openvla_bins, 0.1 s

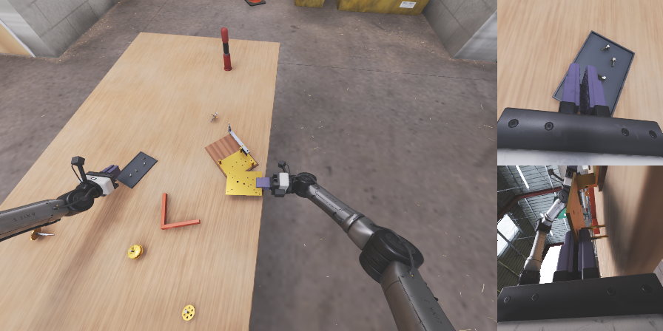R 40 68 732, -100 -3 1, 0 49 87, 3. L -508 20 735, 12 -54 83, 99 12 -7, 6. Base. Head 8 60. Camera 707, 0 -50 -87

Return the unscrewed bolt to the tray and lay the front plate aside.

128 128 128 128 128 128 0 128 130 133 128 128 128 12 128 128 128 128 128
